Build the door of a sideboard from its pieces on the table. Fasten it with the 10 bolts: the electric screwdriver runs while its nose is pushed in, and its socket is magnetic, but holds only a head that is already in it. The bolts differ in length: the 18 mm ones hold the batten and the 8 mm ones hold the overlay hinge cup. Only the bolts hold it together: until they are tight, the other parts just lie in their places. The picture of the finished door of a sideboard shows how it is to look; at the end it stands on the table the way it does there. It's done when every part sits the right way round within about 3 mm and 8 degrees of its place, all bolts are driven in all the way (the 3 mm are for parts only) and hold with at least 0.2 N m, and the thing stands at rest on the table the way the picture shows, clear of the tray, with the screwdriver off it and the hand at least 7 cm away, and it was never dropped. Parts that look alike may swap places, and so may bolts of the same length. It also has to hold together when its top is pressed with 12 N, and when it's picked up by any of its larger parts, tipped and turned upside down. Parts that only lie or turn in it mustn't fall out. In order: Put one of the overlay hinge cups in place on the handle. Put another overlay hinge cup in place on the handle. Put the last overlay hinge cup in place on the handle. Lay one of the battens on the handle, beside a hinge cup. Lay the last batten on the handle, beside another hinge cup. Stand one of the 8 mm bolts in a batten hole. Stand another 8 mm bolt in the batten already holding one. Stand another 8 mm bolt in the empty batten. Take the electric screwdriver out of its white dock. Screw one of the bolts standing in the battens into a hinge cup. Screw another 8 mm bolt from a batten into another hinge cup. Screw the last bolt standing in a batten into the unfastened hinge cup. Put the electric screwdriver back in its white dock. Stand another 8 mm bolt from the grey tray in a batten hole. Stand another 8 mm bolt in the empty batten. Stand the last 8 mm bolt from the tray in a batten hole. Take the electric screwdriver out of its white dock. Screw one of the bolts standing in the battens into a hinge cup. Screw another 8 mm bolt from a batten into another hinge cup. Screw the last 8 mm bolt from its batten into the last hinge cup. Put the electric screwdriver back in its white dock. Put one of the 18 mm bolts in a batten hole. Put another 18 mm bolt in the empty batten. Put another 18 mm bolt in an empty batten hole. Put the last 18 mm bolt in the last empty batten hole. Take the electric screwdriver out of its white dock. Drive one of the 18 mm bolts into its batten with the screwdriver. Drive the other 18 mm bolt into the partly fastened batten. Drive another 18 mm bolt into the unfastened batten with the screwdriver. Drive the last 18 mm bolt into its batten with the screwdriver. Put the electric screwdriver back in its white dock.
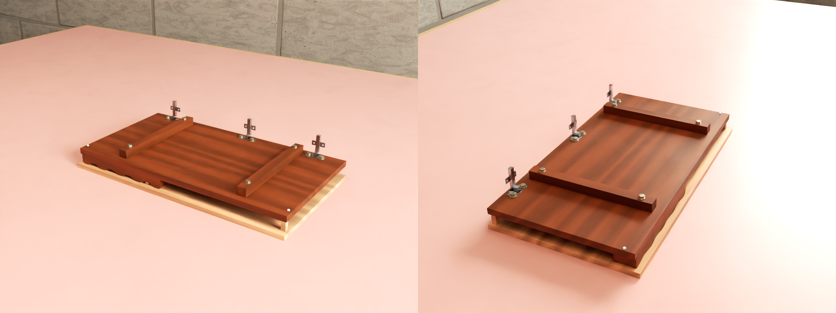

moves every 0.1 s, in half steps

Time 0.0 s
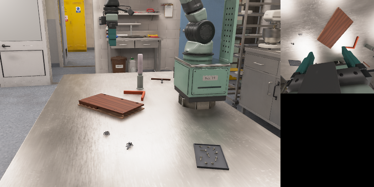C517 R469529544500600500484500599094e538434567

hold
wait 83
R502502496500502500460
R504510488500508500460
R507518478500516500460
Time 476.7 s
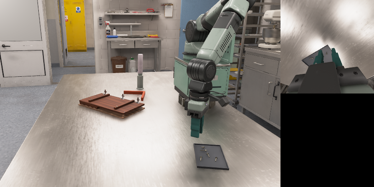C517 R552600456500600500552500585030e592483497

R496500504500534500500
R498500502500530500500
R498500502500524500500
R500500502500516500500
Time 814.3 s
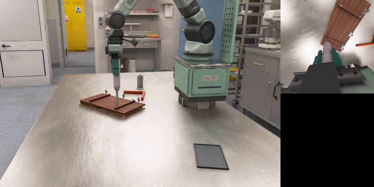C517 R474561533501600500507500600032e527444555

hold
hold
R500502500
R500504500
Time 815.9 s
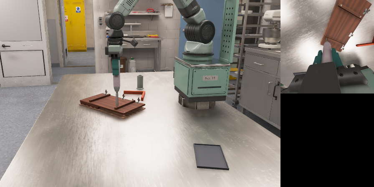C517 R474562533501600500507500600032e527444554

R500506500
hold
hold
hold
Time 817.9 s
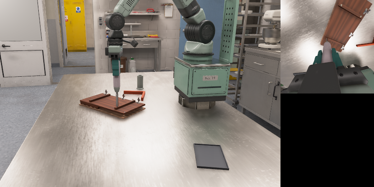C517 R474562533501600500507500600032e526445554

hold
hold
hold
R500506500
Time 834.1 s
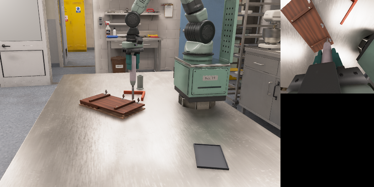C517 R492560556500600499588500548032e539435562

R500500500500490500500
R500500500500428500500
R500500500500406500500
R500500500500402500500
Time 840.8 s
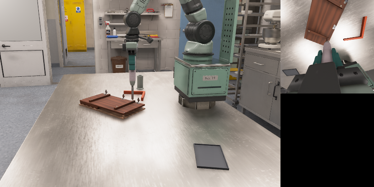C517 R492560556501600500508500600032e537435568

hold
hold
hold
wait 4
R500500502500504500500
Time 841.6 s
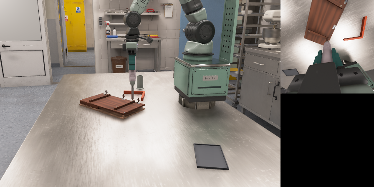C517 R492560556501600500508500600032e537435568

R502500502500534500500
R502502500500572500500
R500500500500592500500
R500500500502600498500
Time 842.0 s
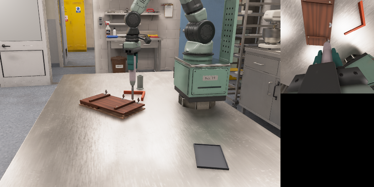C517 R492560556501600499547500588032e538435565

R500500500502598500500
R500500500500598500500
R500500500500580500500
R500500500500512500500
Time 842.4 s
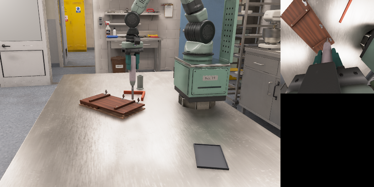C517 R492560556500600499591500541032e539435561

R502500500502444500500
R500500502500408500500
R500498502500402498500
R500500502502402498500
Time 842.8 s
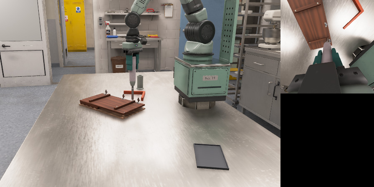C517 R492561556501600499560500580032e538435564

R500500500502400500500
R500502500500416500500
R500500500500454500500
hold
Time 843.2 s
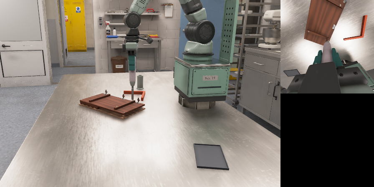C517 R492561556501600500509500600032e536435568

R500500500500498500500
hold
hold
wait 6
R500504500
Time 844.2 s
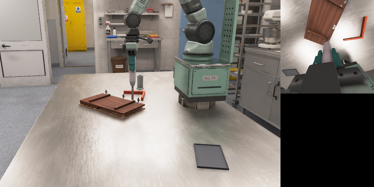C517 R492561556501600500508500600032e536435568

R502506500
R502506500
R500506500
hold
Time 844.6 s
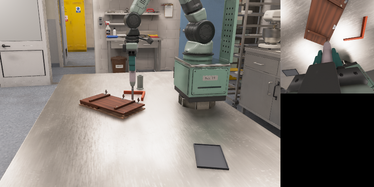C517 R492561556501600500508500600032e536435568

hold
hold
hold
hold
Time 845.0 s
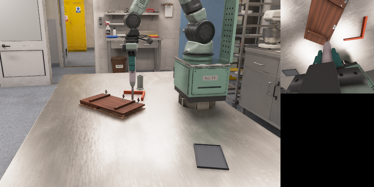C517 R492561556501600500508500600032e536435568

R502506500
hold
hold
hold
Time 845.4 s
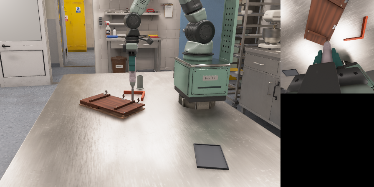C517 R492562556501600500508500600032e536435568

hold
hold
hold
R500506500
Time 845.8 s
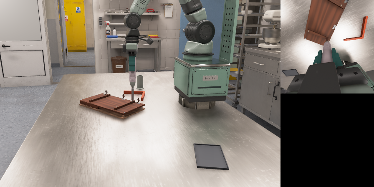C517 R492562556501600500508500600032e536435568

hold
hold
hold
hold
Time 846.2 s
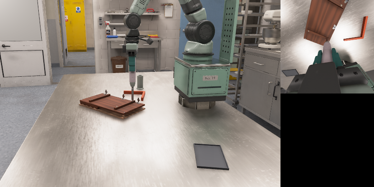C517 R492562556501600500508500600032e536435568

hold
hold
hold
R500506500
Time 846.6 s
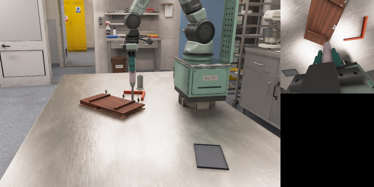C517 R492562556501600500508500600032e536435568

hold
hold
hold
hold
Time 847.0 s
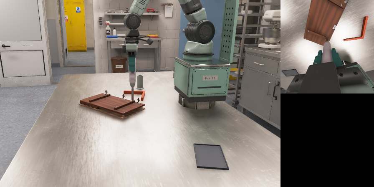C517 R492562556501600500508500600032e535436568

hold
hold
hold
R502506500
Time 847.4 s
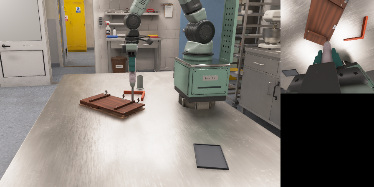C517 R492562556501600500508500600032e535436568

hold
R500504500
hold
R500504500
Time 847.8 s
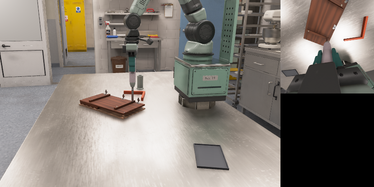C517 R492562556501600500508500600032e535436568

hold
hold
R500506500
hold
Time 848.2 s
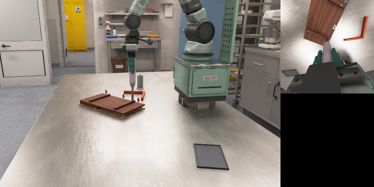C517 R492563556501600500508500600032e535436567

hold
hold
hold
hold
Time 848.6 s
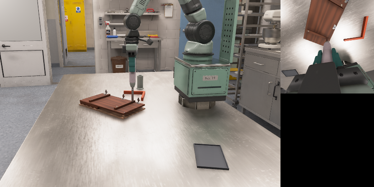C517 R492563556501600500508500600032e535436567

hold
hold
hold
R502506500
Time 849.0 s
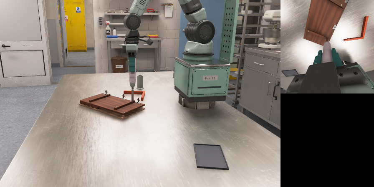C517 R492563556501600500508500600032e535436567

hold
R500504500
hold
R500504500
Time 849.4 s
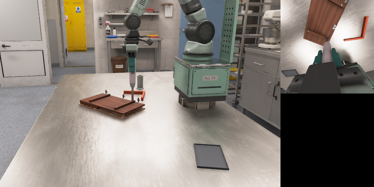C517 R492563556501600500508500600032e535436567

hold
hold
hold
R502506500
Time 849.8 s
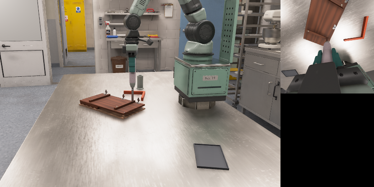C517 R492563556501600500508500600032e535436567

hold
hold
R500504500
hold
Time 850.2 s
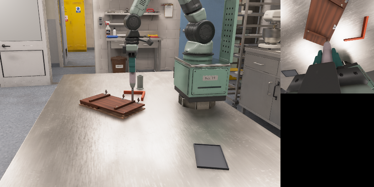C517 R492563556501600500508500600032e535436567

hold
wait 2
R502500500
R500498500
hold
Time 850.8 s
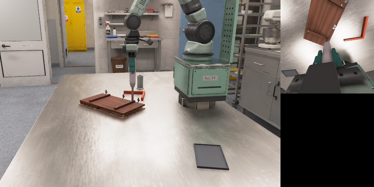C517 R492563556501600500508500600032e535436567

hold
R502506500
R500508500
hold
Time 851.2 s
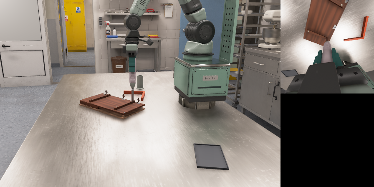C517 R492563556501600500507500600032e535436567

hold
hold
R502504500
hold
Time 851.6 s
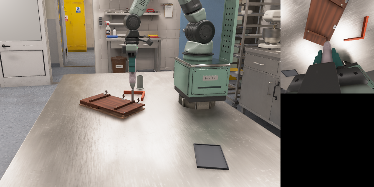C517 R492563556501600500508500600032e535436567

hold
R500504502
hold
hold
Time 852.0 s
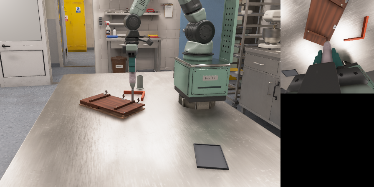C517 R492563556501600499508500600032e535436568

R500504500502500500500
hold
hold
hold
